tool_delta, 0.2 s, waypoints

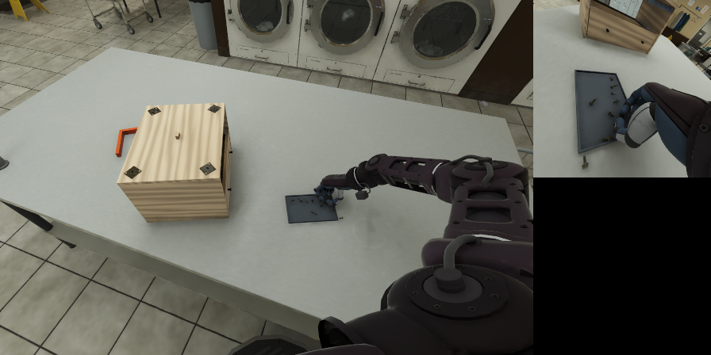R 177 654 425, -17 96 -22, -80 0 60, 2, tips 14 29 90, 15 51 92, 5 37 63, -8 34 55, -18 33 50. Base. Head -26 51. Camera 665, 0 78 62, 100 0 0

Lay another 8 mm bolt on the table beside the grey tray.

R501500501500500501500t500500500i500500500r500500500l500500500 B500500500 E501500
